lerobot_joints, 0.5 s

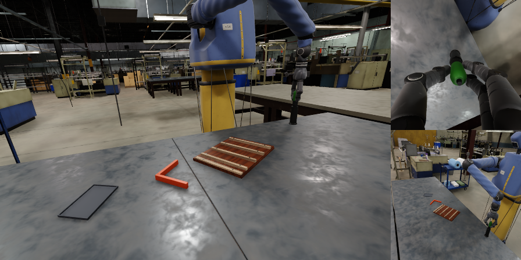R joints 93 -8 -116 104 -63 -2 57, 503 244 169, -4 1 -100, -81 59 4, 18, tips 0 -22 176, 15 23 178, -15 14 177. Torso joints 861. Base. Camera 1408 -690 374, -91 27 -31, 30 95 -6
{"j1.pos": 93.0, "j2.pos": -7.9, "j3.pos": -115.9, "j4.pos": 104.2, "j5.pos": -62.6, "j6.pos": -1.7, "j7.pos": 56.6, "grip.pos": 12, "thumb_x.pos": 0.0, "thumb_y.pos": -21.7, "thumb_z.pos": 176.3, "index_x.pos": 15.2, "index_y.pos": 23.2, "index_z.pos": 178.3, "middle_x.pos": -15.2, "middle_y.pos": 14.3, "middle_z.pos": 177.5, "t1.pos": 860.5, "forward.pos": 0.0, "left.pos": 0.0, "turn_left.pos": 0.0}

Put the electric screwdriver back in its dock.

{"j1.pos": 93.0, "j2.pos": -7.8, "j3.pos": -115.9, "j4.pos": 104.3, "j5.pos": -62.5, "j6.pos": -1.7, "j7.pos": 56.5, "grip.pos": 40, "thumb_x.pos": 0.0, "thumb_y.pos": -41.9, "thumb_z.pos": 176.3, "index_x.pos": 15.2, "index_y.pos": 42.0, "index_z.pos": 177.9, "middle_x.pos": -15.2, "middle_y.pos": 41.7, "middle_z.pos": 177.4, "t1.pos": 860.5, "forward.pos": 0.0, "left.pos": 0.2, "turn_left.pos": 0.0}
